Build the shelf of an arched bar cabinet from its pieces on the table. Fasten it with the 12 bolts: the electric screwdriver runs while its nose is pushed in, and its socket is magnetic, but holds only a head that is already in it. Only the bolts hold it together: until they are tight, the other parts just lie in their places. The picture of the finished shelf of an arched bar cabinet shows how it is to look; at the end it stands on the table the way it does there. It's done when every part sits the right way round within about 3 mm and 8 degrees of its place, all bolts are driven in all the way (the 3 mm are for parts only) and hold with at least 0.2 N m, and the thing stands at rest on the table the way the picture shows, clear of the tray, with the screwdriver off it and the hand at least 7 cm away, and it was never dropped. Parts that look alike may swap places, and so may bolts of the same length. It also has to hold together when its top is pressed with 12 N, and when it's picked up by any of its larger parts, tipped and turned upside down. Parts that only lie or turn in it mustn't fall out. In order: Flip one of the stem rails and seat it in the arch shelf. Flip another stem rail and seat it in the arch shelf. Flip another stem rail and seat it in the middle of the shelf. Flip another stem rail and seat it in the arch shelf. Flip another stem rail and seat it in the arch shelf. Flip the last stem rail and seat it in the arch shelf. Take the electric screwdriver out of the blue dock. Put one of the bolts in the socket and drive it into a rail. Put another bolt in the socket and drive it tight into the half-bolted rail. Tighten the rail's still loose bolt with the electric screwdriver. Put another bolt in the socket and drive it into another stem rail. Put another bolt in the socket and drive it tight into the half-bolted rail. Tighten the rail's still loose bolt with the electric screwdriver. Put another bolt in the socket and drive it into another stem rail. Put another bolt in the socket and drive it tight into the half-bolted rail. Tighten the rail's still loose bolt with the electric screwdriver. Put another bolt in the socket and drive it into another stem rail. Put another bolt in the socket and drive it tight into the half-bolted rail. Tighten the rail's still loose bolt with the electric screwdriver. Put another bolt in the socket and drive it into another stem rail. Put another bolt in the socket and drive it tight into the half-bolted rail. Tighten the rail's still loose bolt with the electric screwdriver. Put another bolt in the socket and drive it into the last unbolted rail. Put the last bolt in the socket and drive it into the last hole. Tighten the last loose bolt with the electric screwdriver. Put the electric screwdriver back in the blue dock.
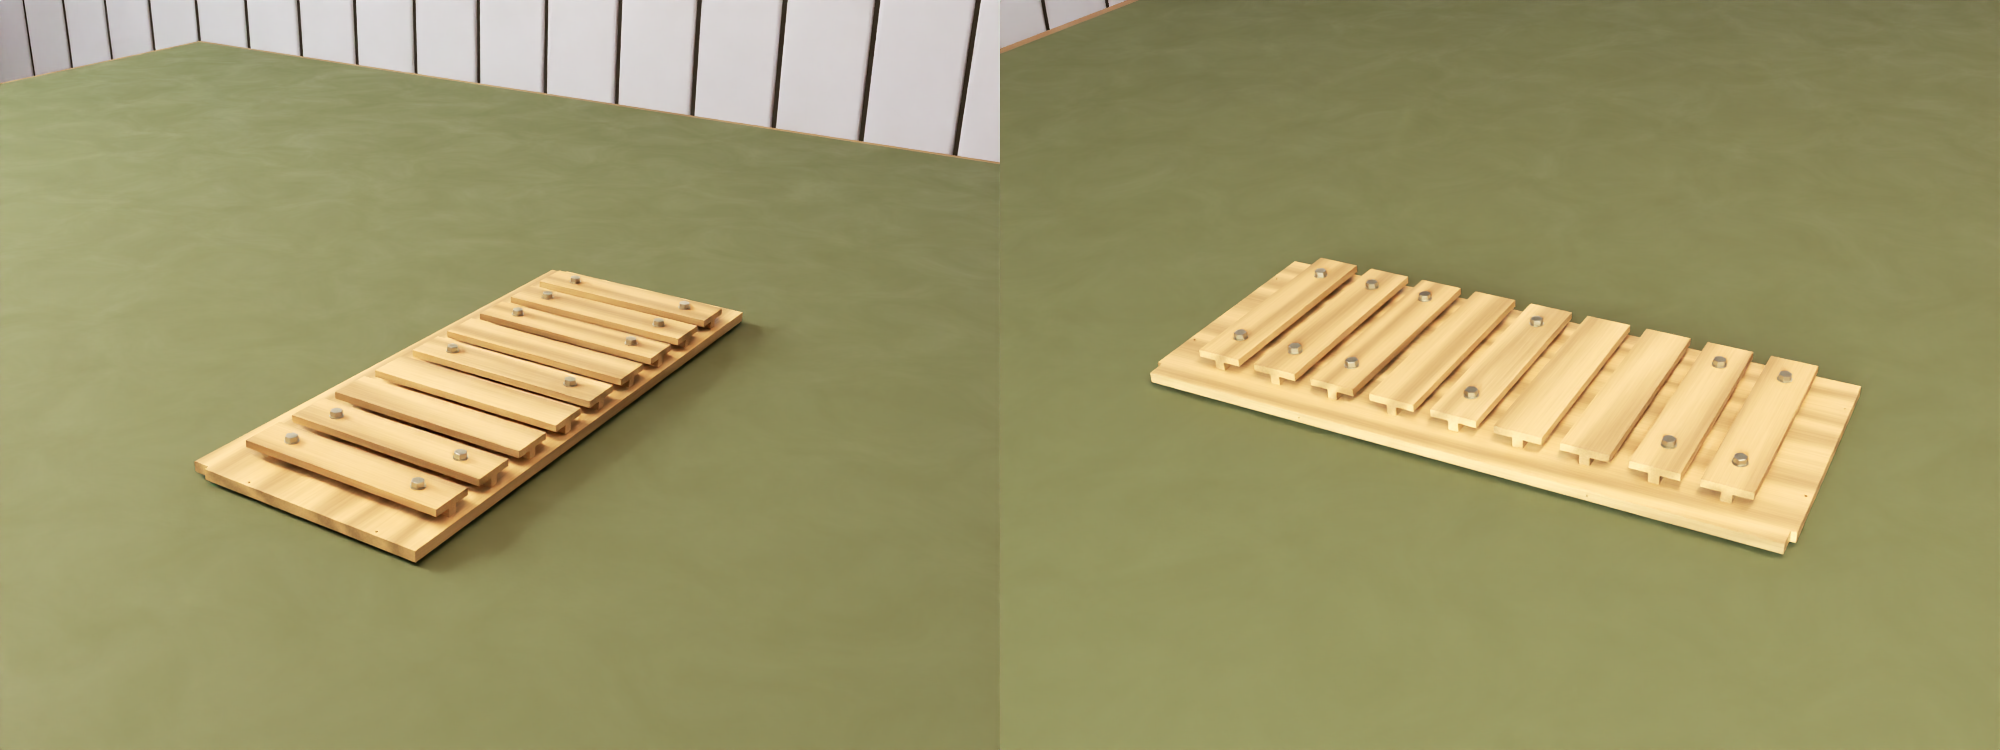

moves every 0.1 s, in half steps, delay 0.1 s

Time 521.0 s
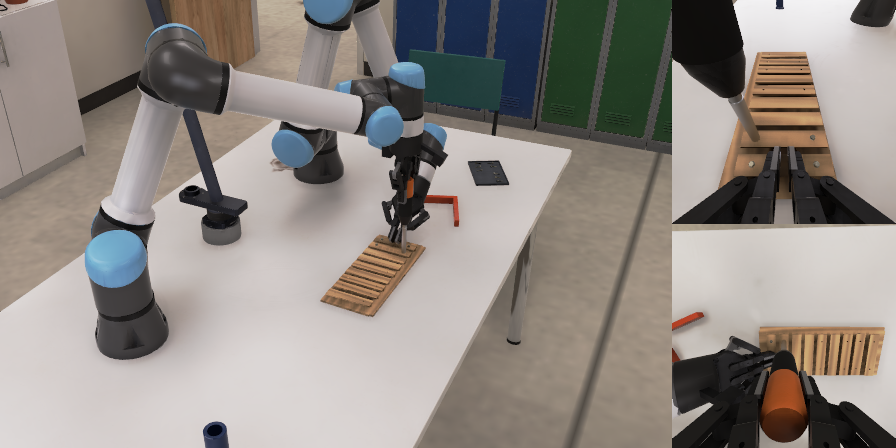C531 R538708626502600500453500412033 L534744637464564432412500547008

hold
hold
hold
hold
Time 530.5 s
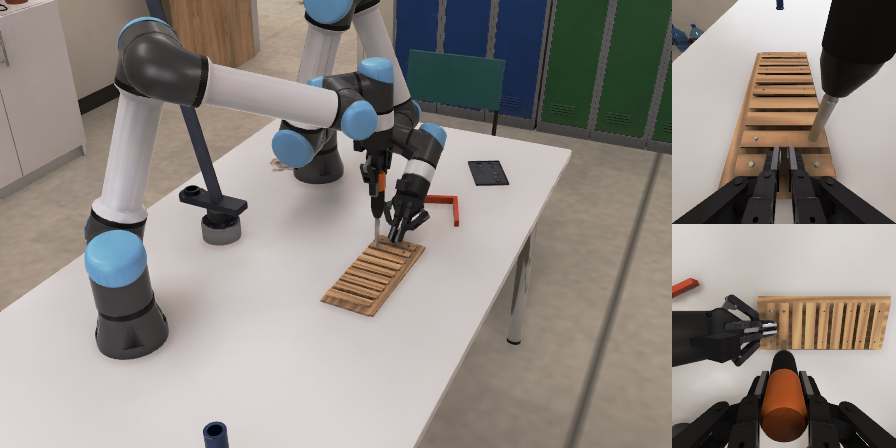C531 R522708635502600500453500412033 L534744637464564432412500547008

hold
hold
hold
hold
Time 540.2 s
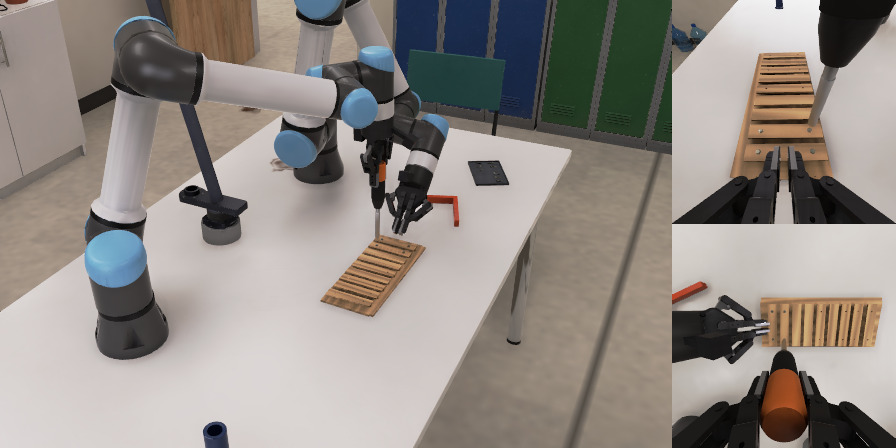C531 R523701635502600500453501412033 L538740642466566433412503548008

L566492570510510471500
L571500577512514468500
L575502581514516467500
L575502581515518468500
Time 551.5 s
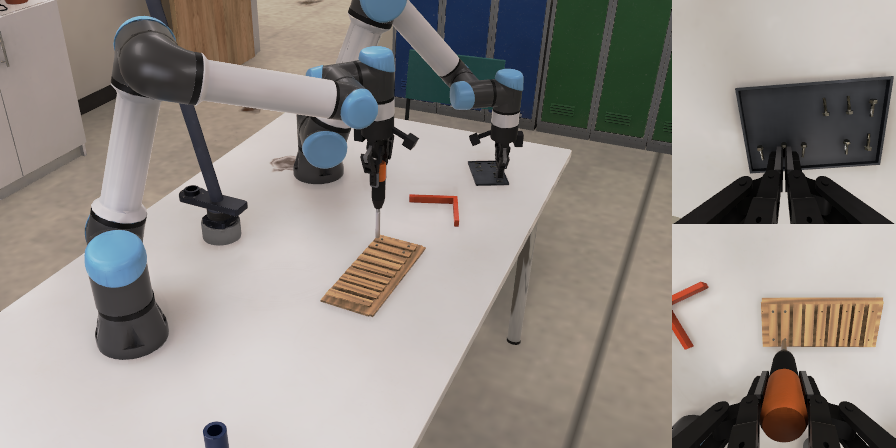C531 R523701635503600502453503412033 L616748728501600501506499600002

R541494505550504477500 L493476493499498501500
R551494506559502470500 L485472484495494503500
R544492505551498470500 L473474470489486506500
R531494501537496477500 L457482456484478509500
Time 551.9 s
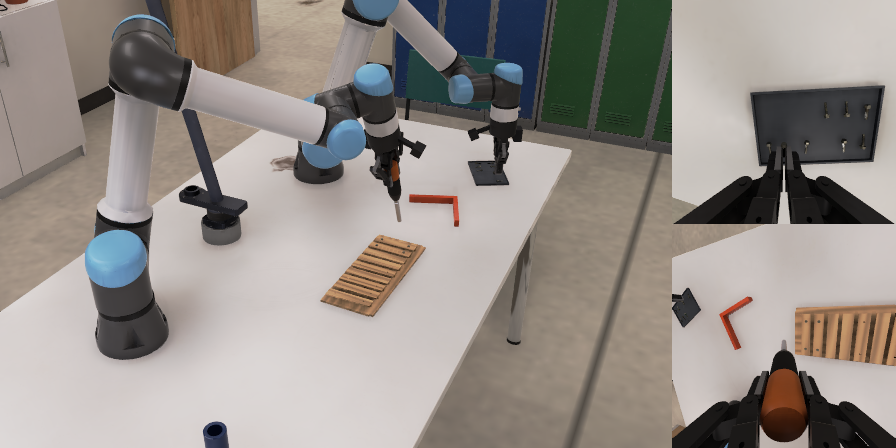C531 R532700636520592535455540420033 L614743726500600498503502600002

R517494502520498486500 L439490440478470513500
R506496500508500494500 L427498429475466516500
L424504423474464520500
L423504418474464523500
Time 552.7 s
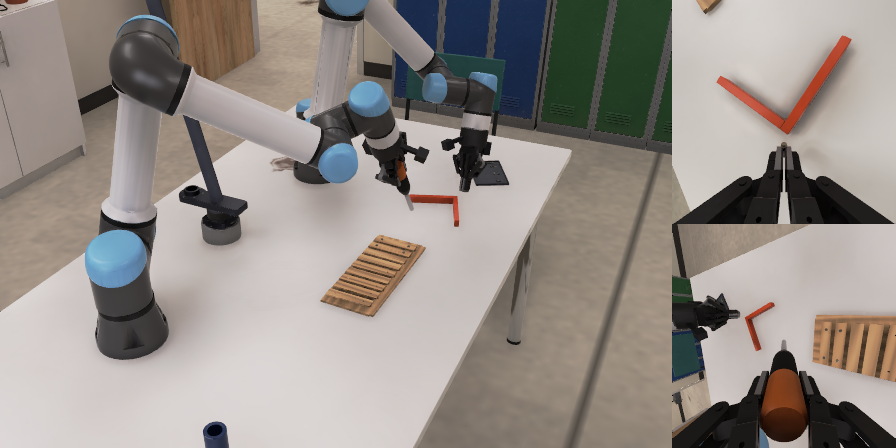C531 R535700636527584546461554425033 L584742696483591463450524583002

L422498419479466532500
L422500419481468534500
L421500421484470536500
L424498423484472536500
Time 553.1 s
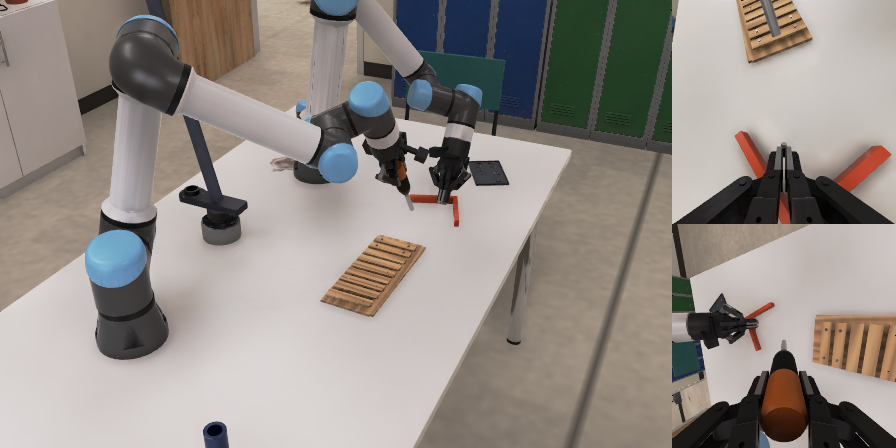C531 R535700636527584546461554425033 L567742679474580447427519565002

L427496429486474536500
L434492438489480533500
L449488452491486525500
L464486462494490516500
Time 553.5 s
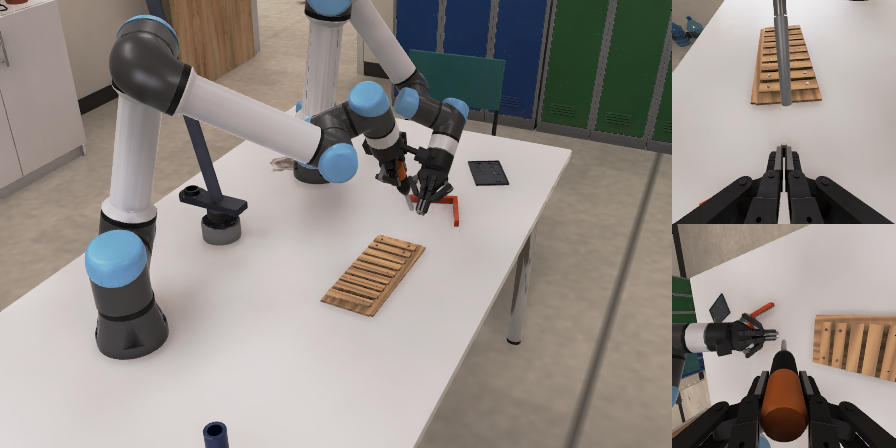C531 R535700636527584546461554425033 L552741665465568436414503550002

L480486477496496510500
L491490489
L498494496
hold
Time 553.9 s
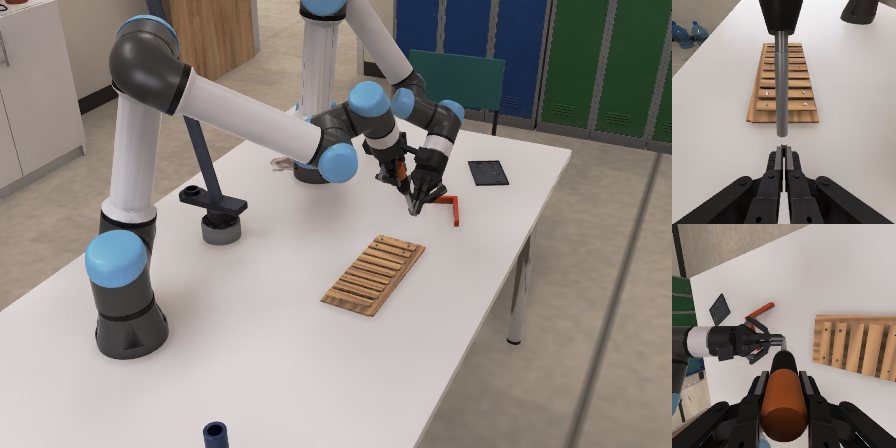C531 R535700636527584546461554425033 L548738660463565433412499548002

L500500500
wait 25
L500498497
L498494496
L500490494
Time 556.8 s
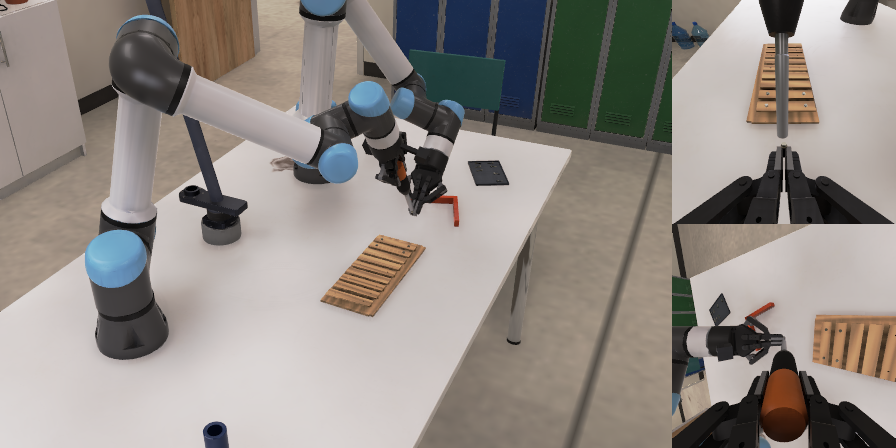C531 R535700636527584546461554425033 L548738660463565433412499548002

L500488494
L500488494
L498490496
L498492496
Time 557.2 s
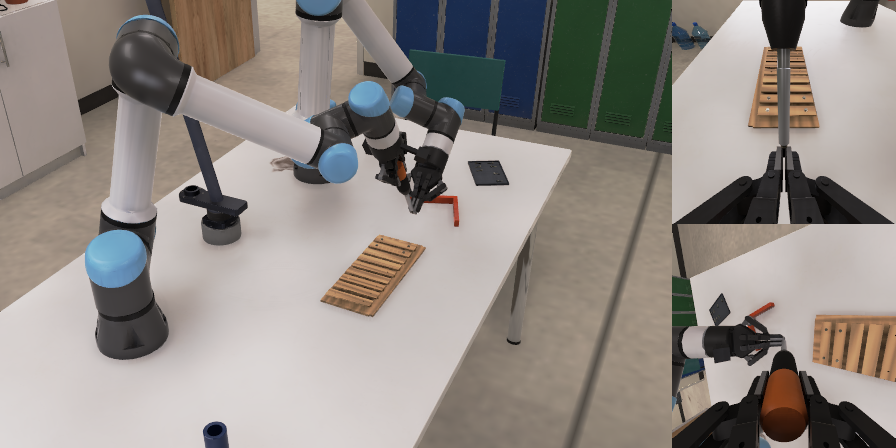C531 R535700636527584546461554425033 L548736659463565433412499548002

L497490495
hold
L500494494
hold
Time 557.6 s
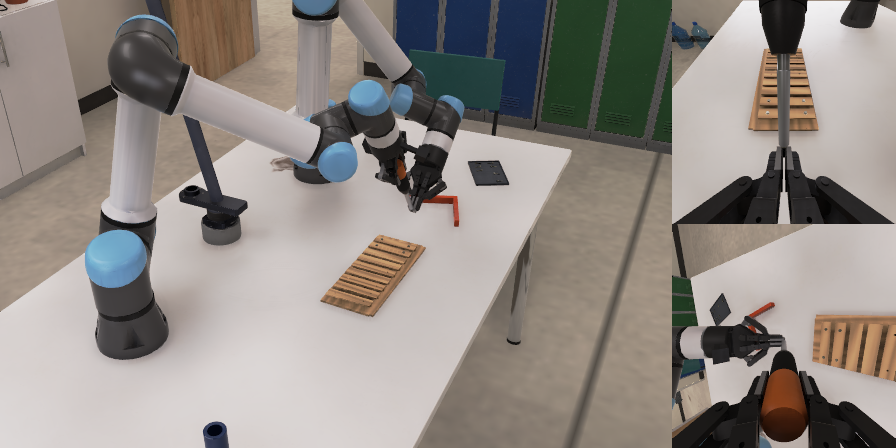C531 R535699635527584547461554425033 L547734658463565434412499548002

hold
L500500500
L500502503
L503504503
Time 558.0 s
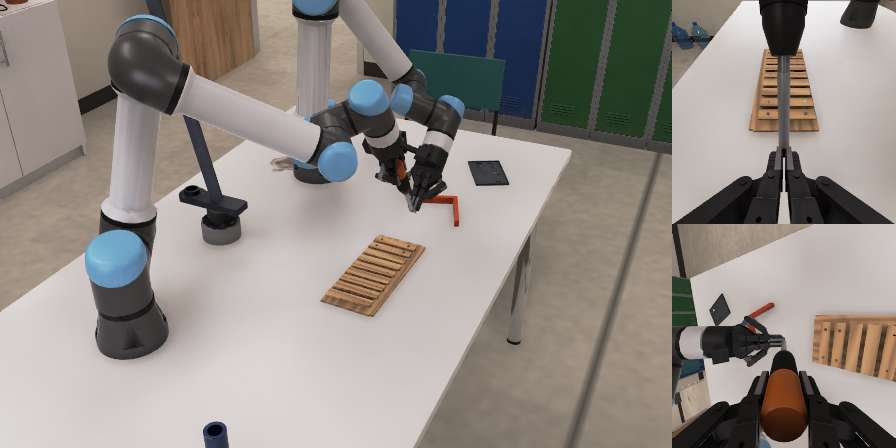C531 R535699635527584546461554425033 L547734658463565434412499548002

hold
hold
L500500500
hold
hold
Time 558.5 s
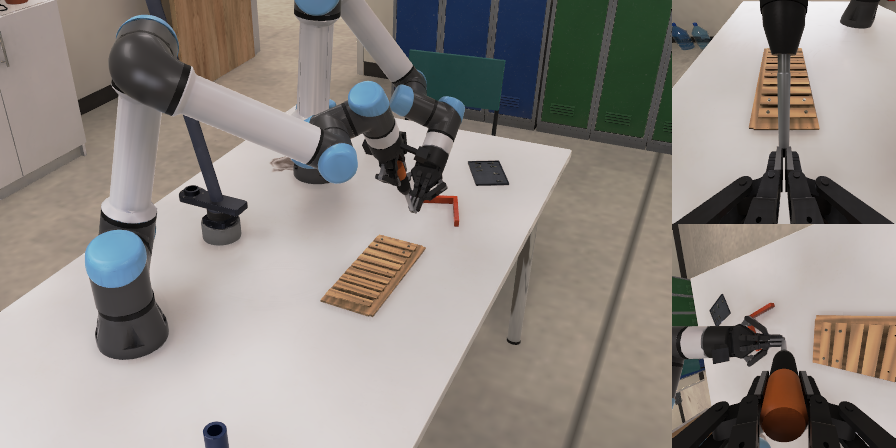C531 R535699636527584546461554425033 L548735659463565433412499548002

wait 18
L500500500500500500514
L500500500500500500508
hold
hold
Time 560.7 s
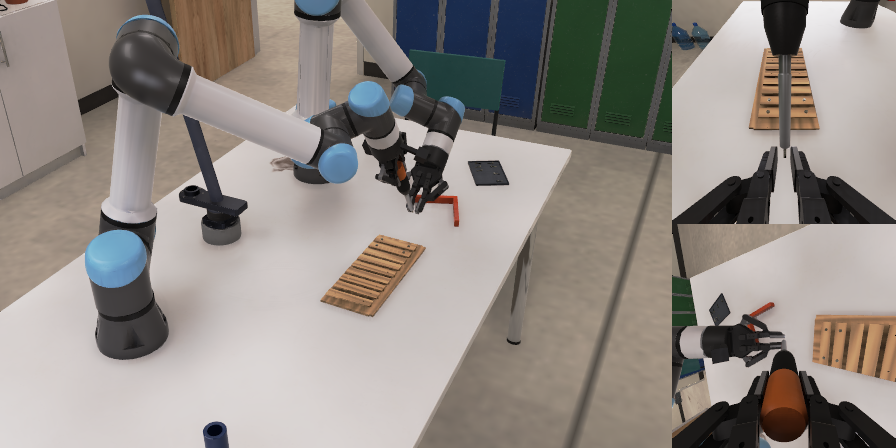C531 R535700636527584546461554425033 L548735659463565433412499548013

hold
hold
hold
hold
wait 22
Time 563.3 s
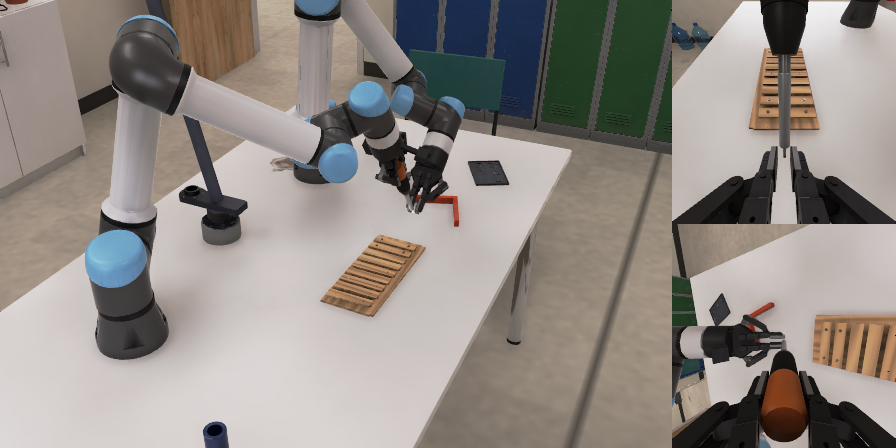C531 R535700636527584546461554425033 L548735659463565433412499548014

hold
hold
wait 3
R499496499 L501500501
R497492495 L502498504
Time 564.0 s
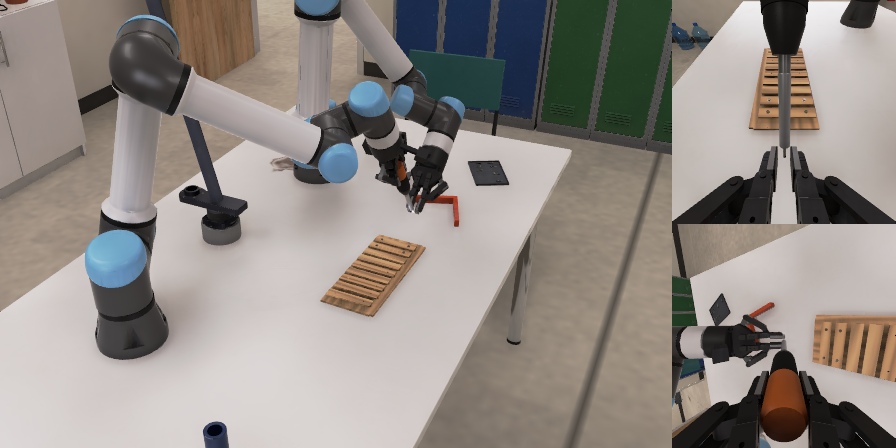C531 R535700636527584546461554425033 L548735659463565433412499548014

R494486492 L505496507
R488484486496500502500 L503496505
R477486474488502508500 L497498497501500499500
R462484461477502514500 L489500482503500500495
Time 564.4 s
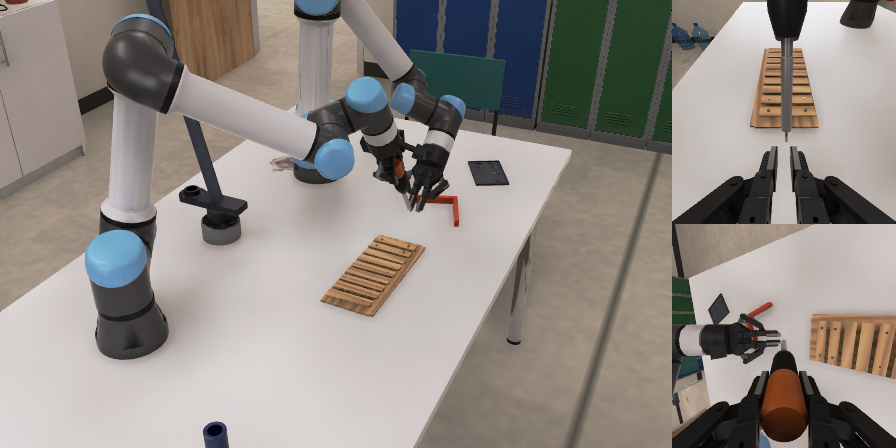C531 R533697633526586544460551424033 L548734660463565433412499548014

R445484445463502520500 L478504464504500498500
R431486436455502524500 L470506449
R430494437455500524500 L464508435503500497500
R439500445459496522500 L459510429
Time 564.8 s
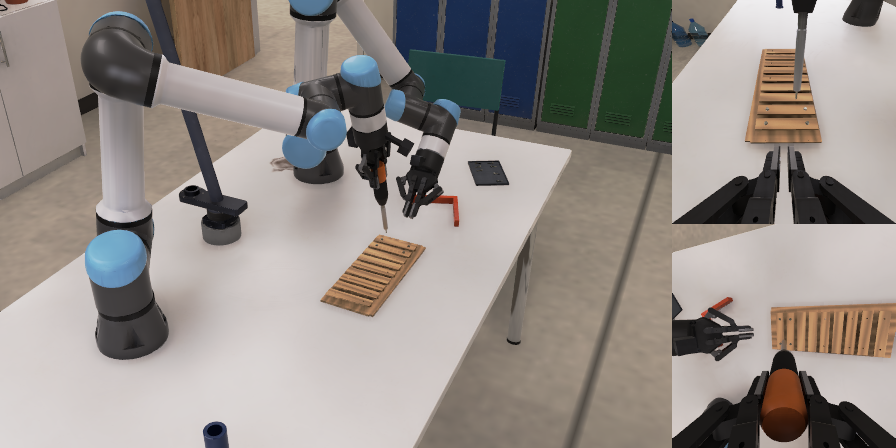C531 R520695621513597519452523415033 L543735651464567435412499548008

R457510461468496517500 L456510426501500499500
R475518477481498510500 L456510426
R488520489490498505500 L456510429497498500500
R496514496 L456512429494498500500
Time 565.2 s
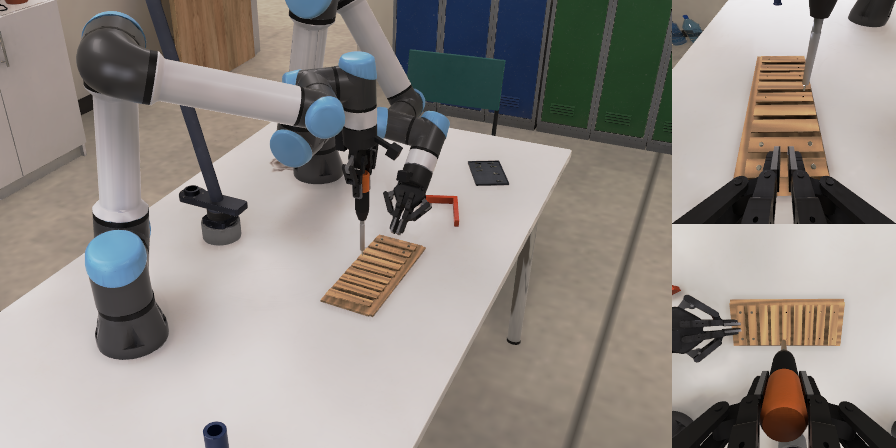C531 R512698614502600500453501412033 L534738635464568437413499549008

R500506500 L459512431494498500500
L464512438495498503500
L473514452495498503500
L483518466
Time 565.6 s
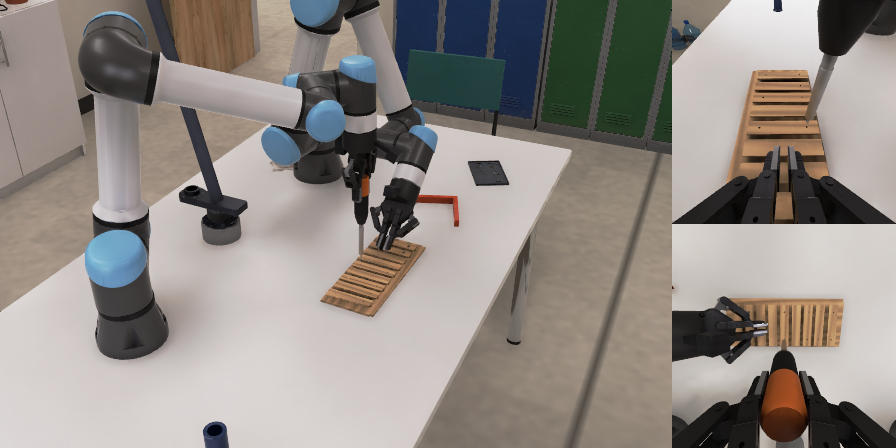C531 R512699614502600499453500412033 L525740621464566435412499548008

L490520481
L497518492497498500500
L500514497
L501510499
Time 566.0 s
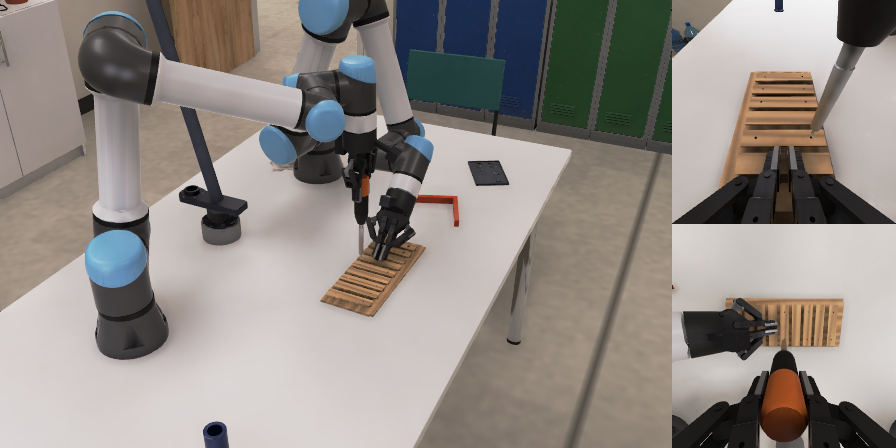C531 R512699614502600499453500412033 L524744617464565433412500547008

L500510500
L499512499
hold
hold
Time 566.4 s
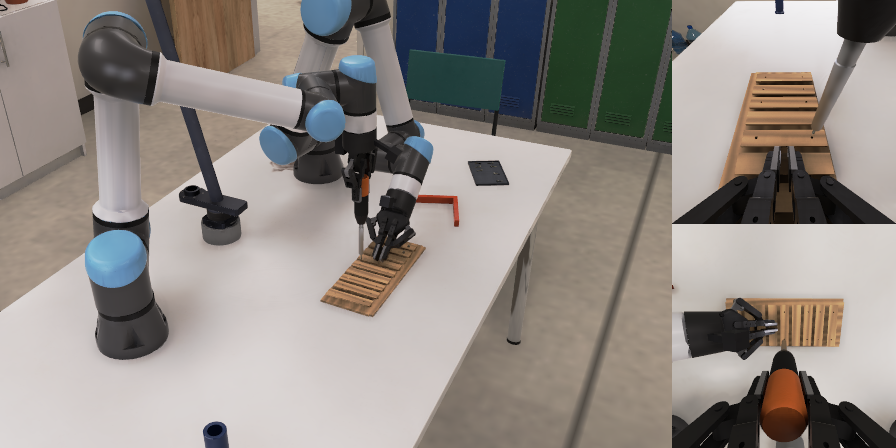C531 R512699614502600499453500412033 L524744617464564432412500547008

hold
hold
hold
hold
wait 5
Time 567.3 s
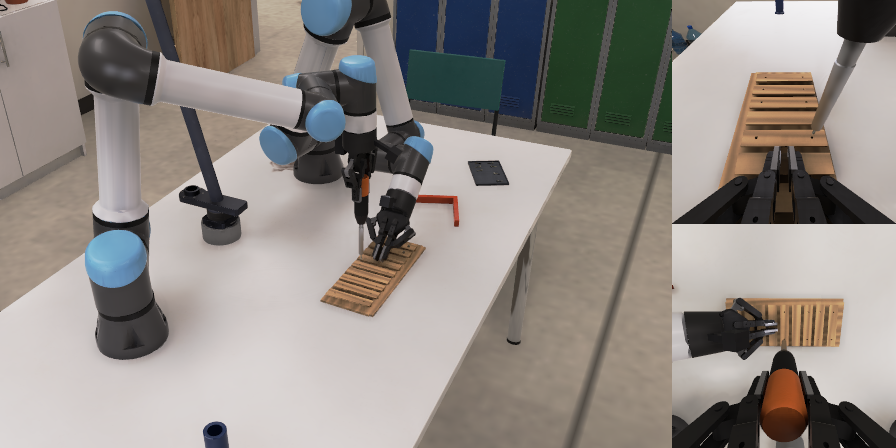C531 R512699614502600499453500412033 L524744617464564432412500547008

hold
hold
hold
hold
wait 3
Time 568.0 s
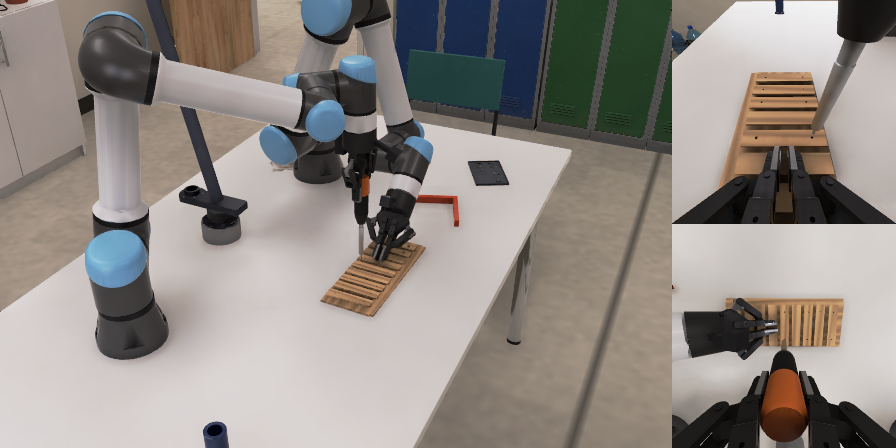C531 R512699614502600499453500412033 L524744617464564432412500547008

hold
hold
hold
hold
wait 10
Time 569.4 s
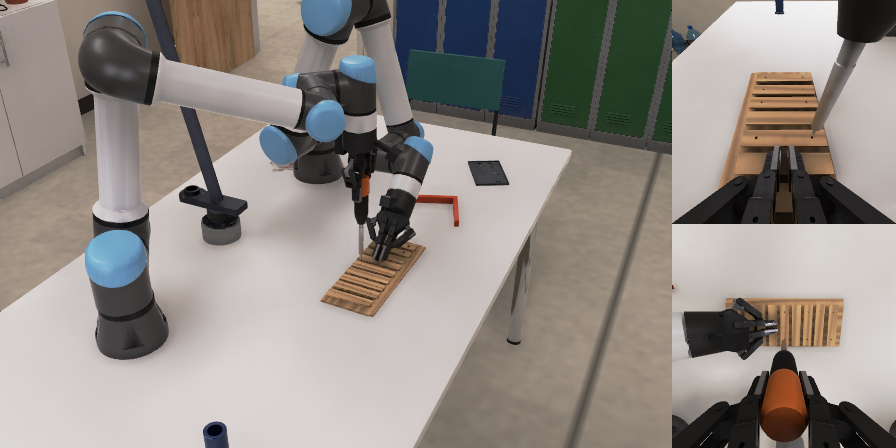C531 R512699614502600499453500412033 L524744617464564432412500547008

hold
hold
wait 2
R500500500
R500504500
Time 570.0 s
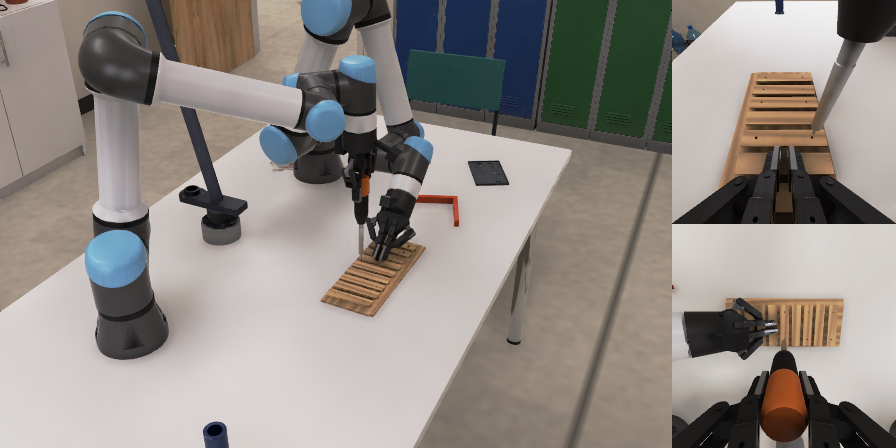C531 R512699614502600499453500412033 L524744617464564432412500547008

R500508500
R497512500
R497512500
R499510501
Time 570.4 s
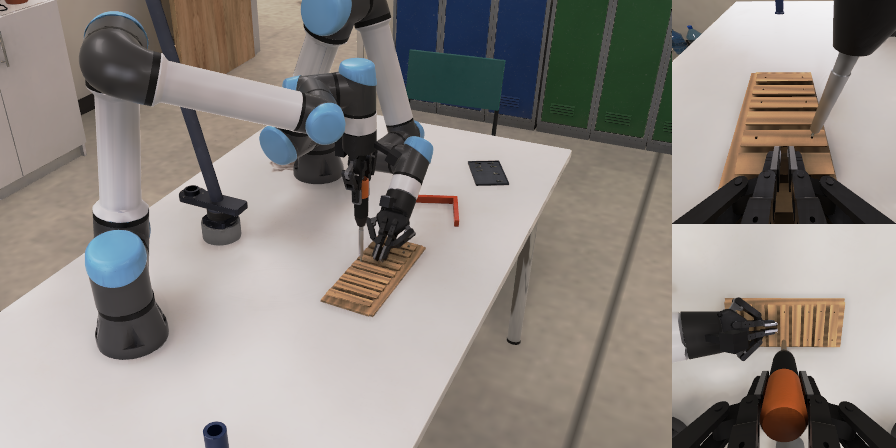C531 R512701614502600499453500412033 L524744617464564432412500547008

R500508500
R501506499
R501504499
R500502500
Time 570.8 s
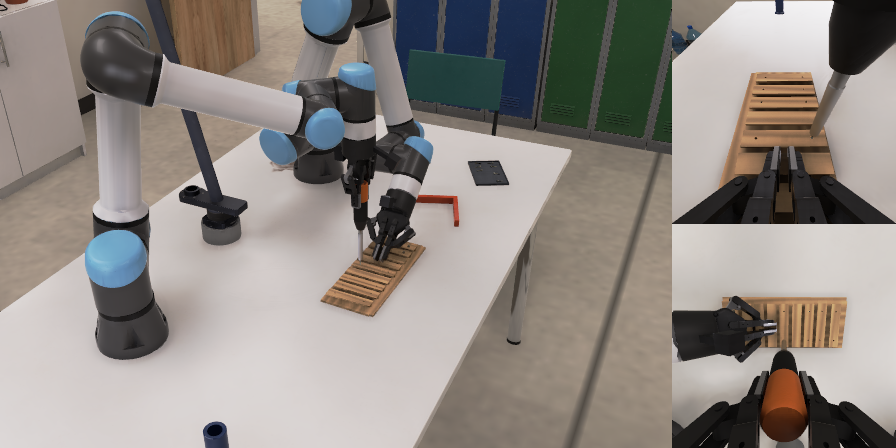C531 R512703614502600499453500412033 L524744617464564432412500547008

hold
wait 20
R500500500
hold
R500502500
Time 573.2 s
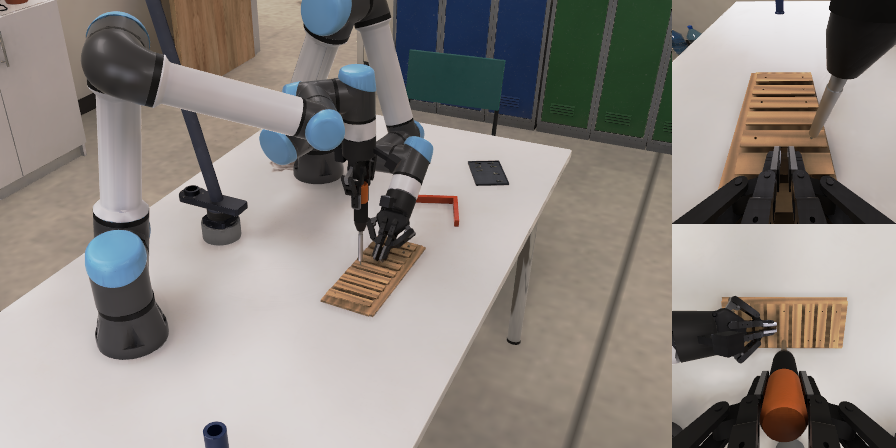C531 R512704614502600499453500412033 L524744617464564432412500547008

hold
hold
R499500499
R499502499
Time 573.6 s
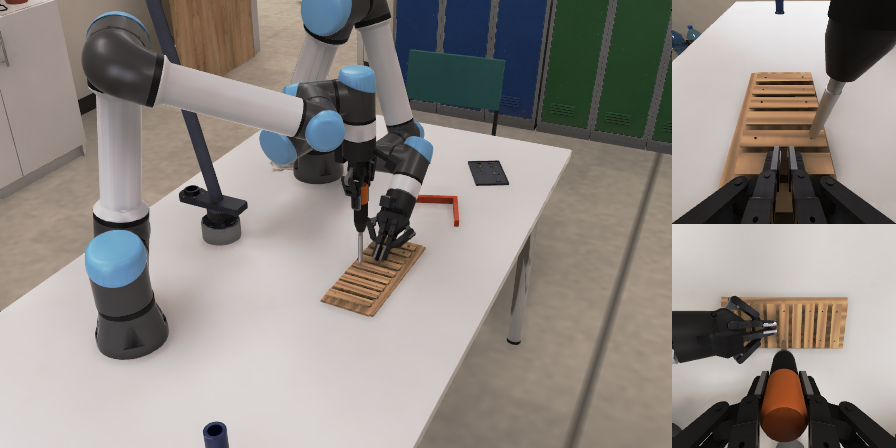C531 R512705614502600499453500412033 L524744617464564432412500547008

R500502500
R500504500
R500504500
R497502500
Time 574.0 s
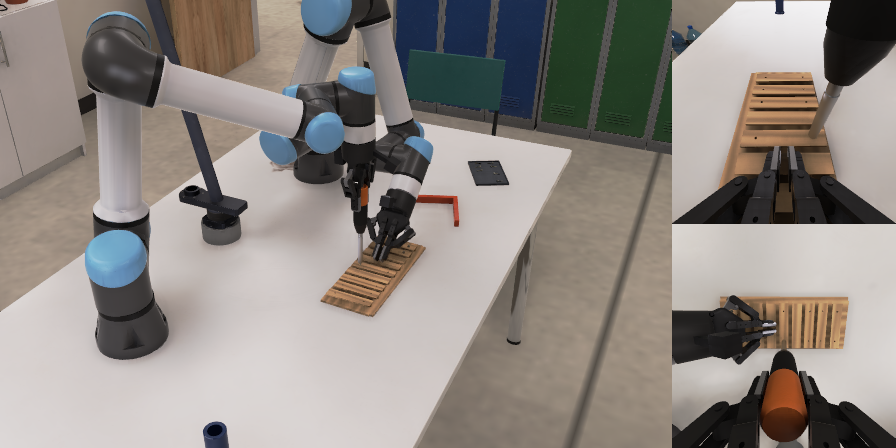C531 R512706614502600500453501412033 L524744617464564432412500547008

R496504502
R494504500
R497504497
R501502496
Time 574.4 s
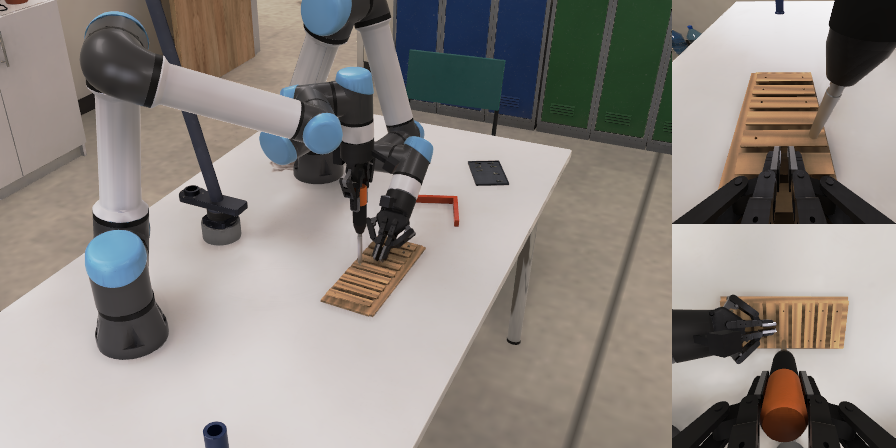C531 R511705614503600499453501412033 L524744617464564432412500547008

R504504496
R506504500
R506504503
hold
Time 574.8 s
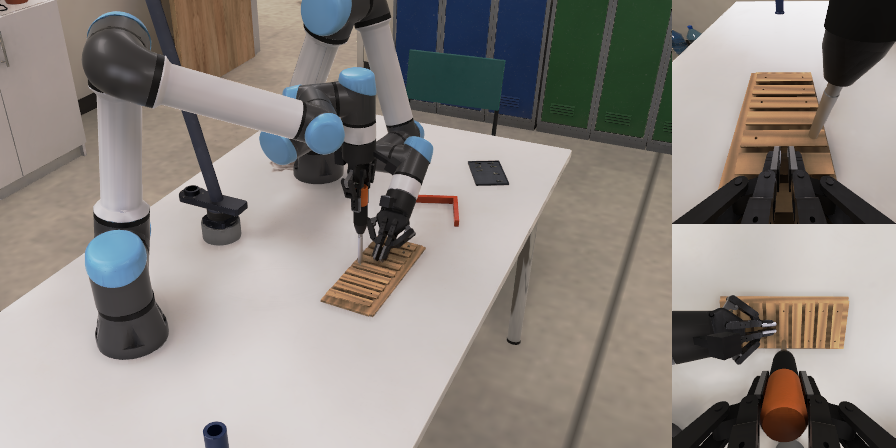C531 R512706614501600500453501412033 L524744617464564432412500547008

R502502504
R499502504
R496502502
R496502499
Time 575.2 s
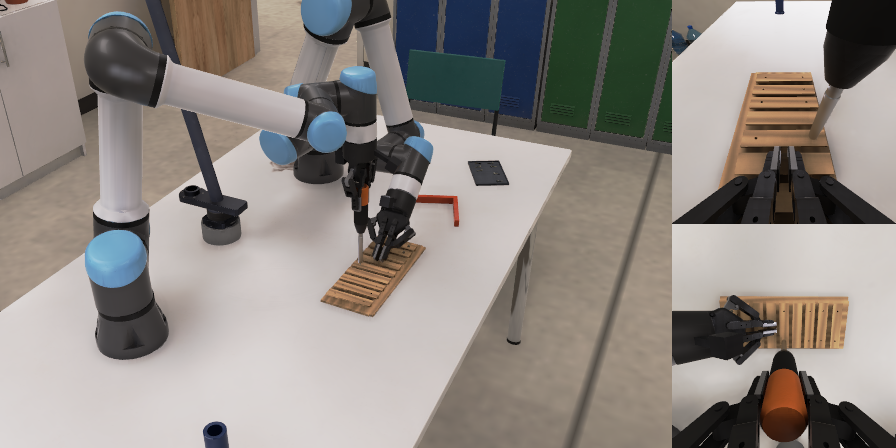C531 R512706614501600499453500412033 L524744617464564432412500547008

R497504497
R498504496
hold
R501502499
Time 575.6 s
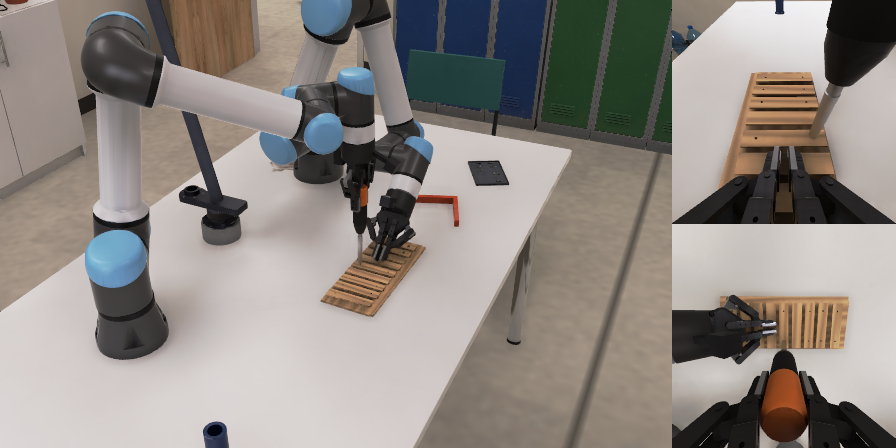C531 R511706614502600500453501412033 L524744617464564432412500547008

R503504500
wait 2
R500504500
R500506500
hold
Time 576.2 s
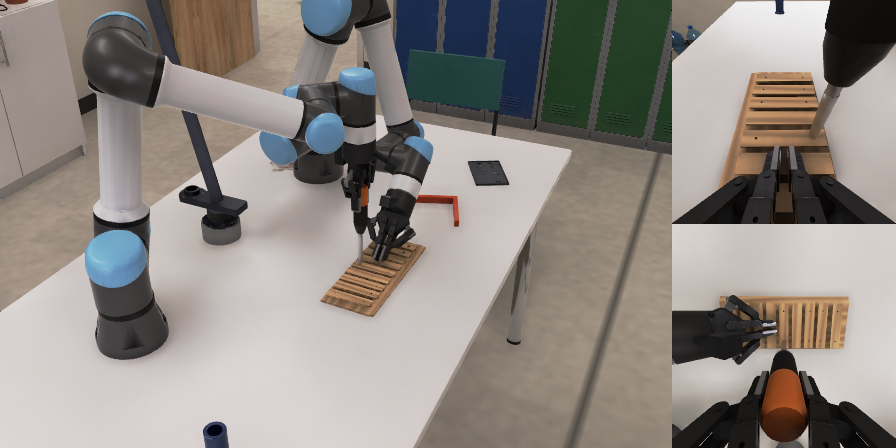C531 R512706614502600500453501412033 L524744617464564432412500547008

R500508500
hold
hold
R500506500
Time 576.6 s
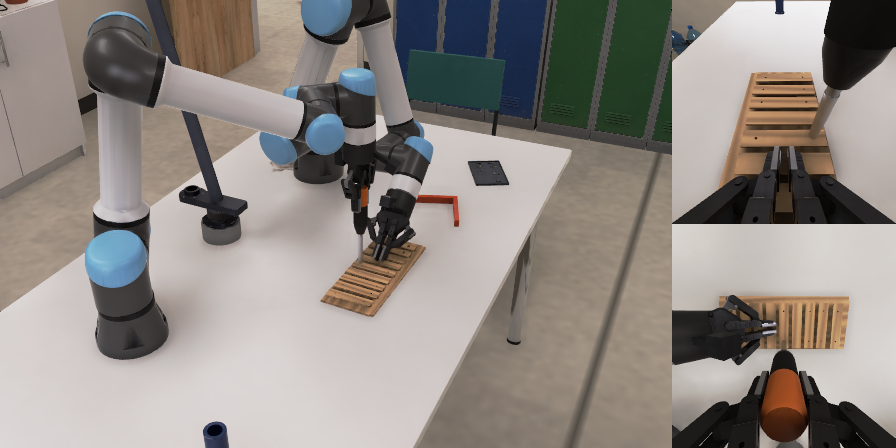C531 R512706614502600500453500412033 L524744617464564432412500547008

hold
R500508500
hold
hold
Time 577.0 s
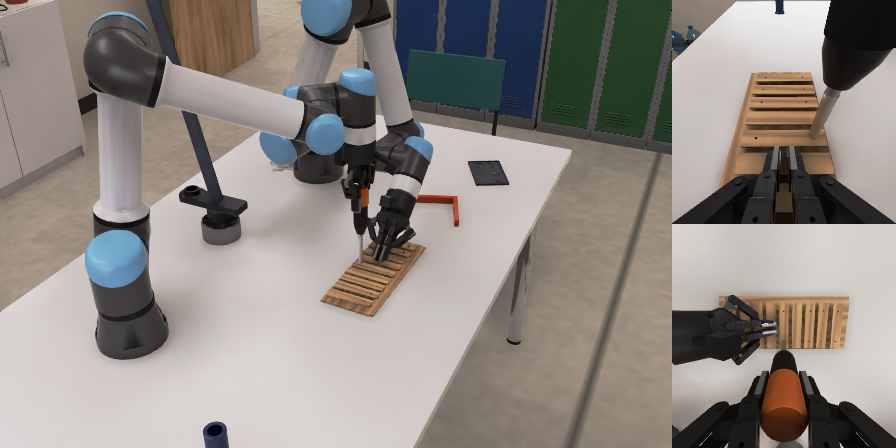C531 R512706614502600499453500412033 L524744617464564432412500547008

hold
hold
hold
hold
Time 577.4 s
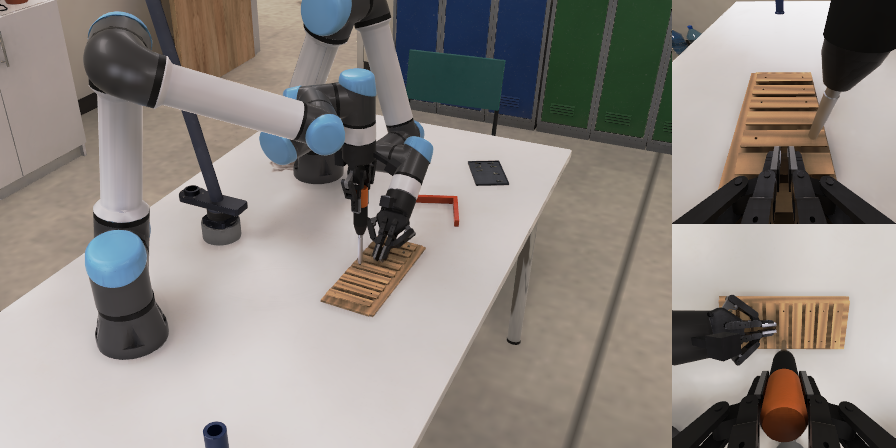C531 R512706614502600499453500412033 L524744617464564432412500547008

hold
hold
hold
hold
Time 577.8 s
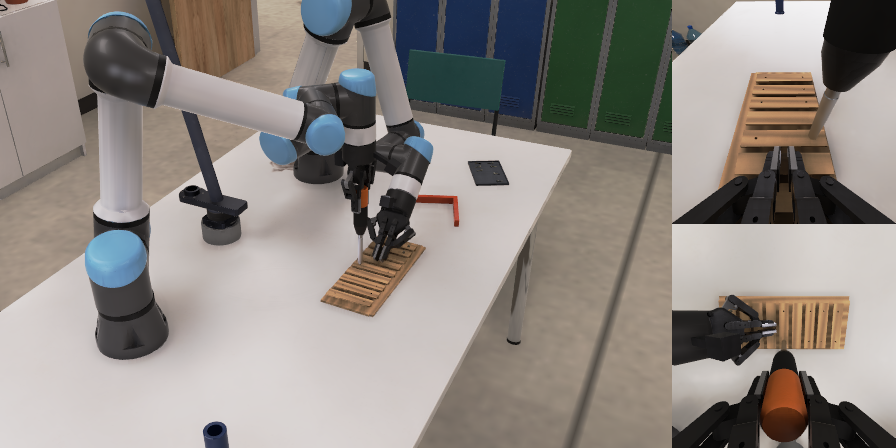C531 R512706614502600499453500412033 L524744617464564432412500547008

hold
hold
hold
hold
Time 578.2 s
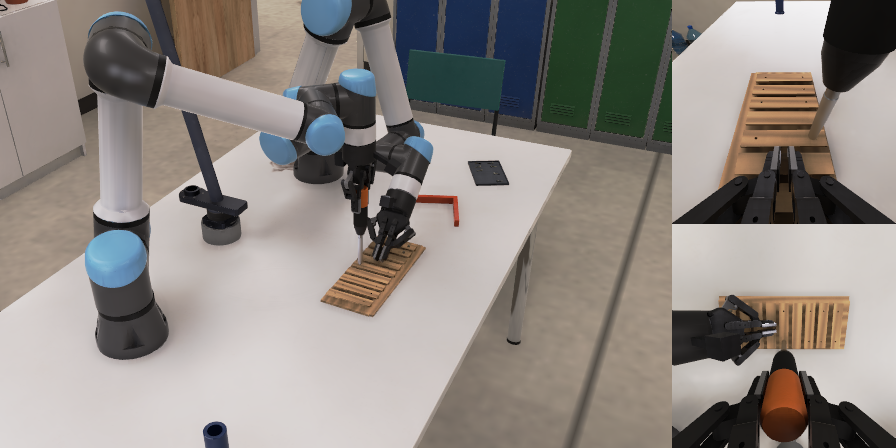C531 R512707614502600499453500412033 L524744617464564432412500547008

hold
hold
hold
hold
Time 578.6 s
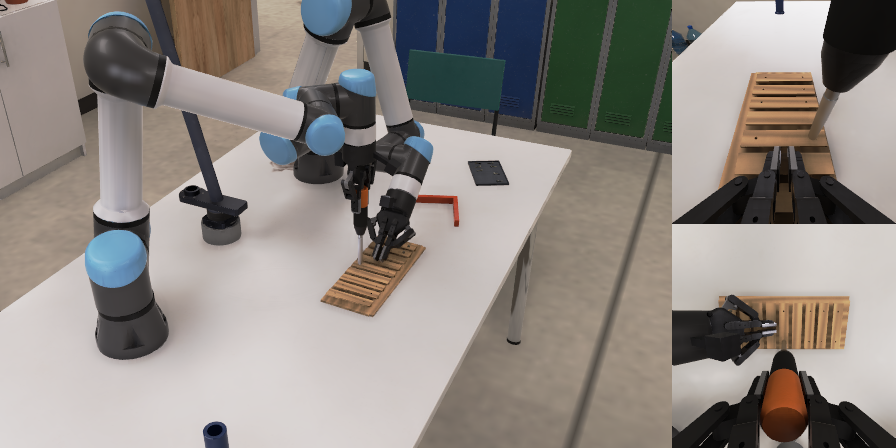C531 R512707614502600499453500412033 L524744617464564432412500547008

hold
hold
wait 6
R500500497
R500498497
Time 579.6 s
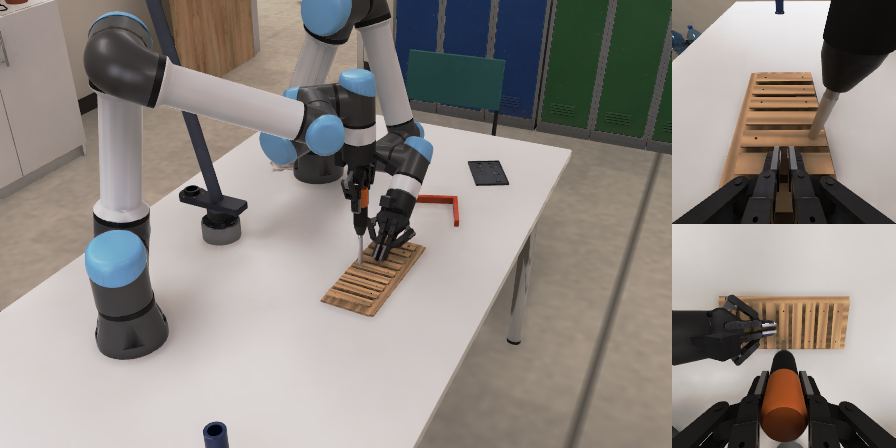C531 R512707614502600500453500412033 L524744617464564432412500547008

R501494499
R500490500
R500488500
R500490500
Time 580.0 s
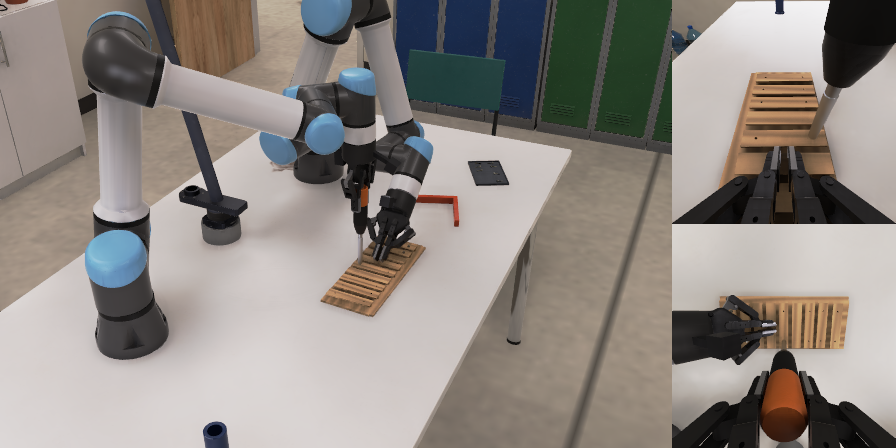C531 R512705614502600500453501412033 L524744617464564432412500547008

hold
hold
R501498501
hold
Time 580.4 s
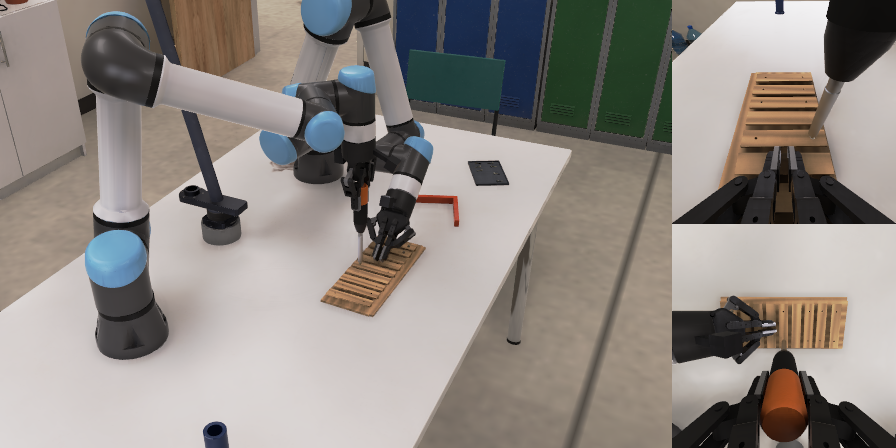C531 R512705614502600499453500412033 L524744617464564432412500547008

R500498500
hold
hold
hold
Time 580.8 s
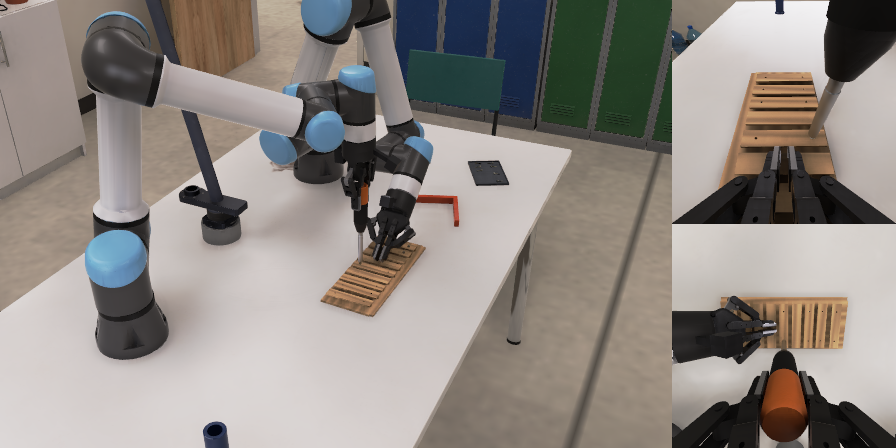C531 R512705614502600499453500412033 L524744617464564432412500547008

hold
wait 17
R500500500
hold
R500502500
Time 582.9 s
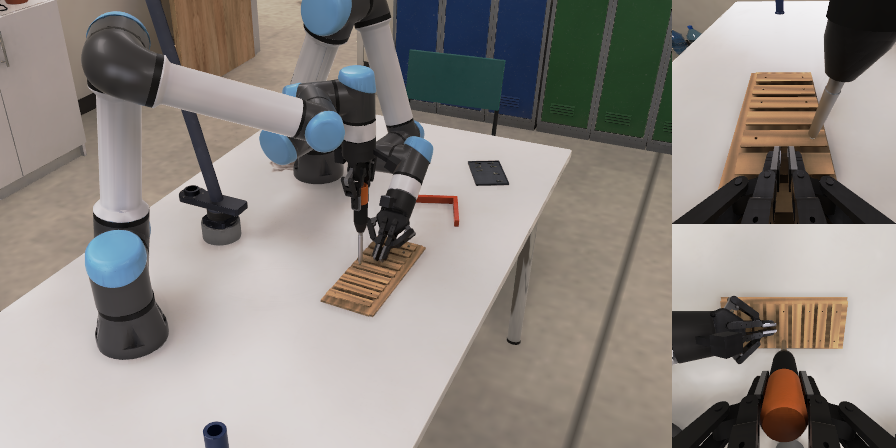C531 R512705614502600499453500412033 L524744617464564432412500547008

hold
R500502500
R500502500
R499504501
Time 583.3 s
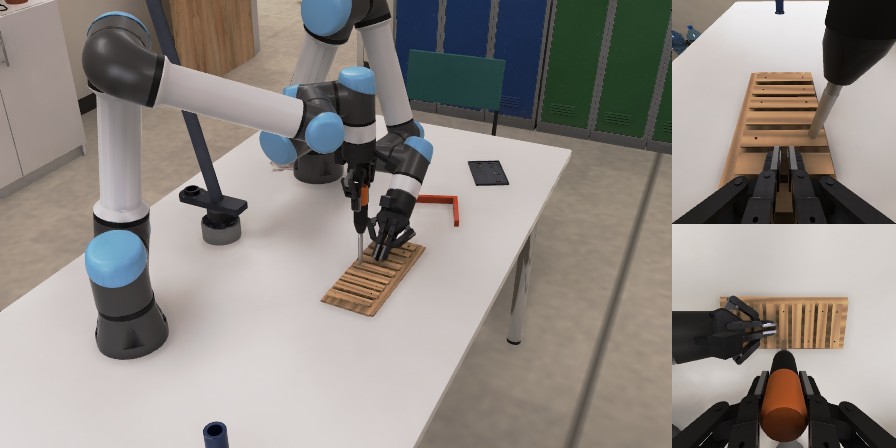C531 R512705614502600499453500412033 L524744617464564432412500547008

R496502502
hold
R497498497
R501498496
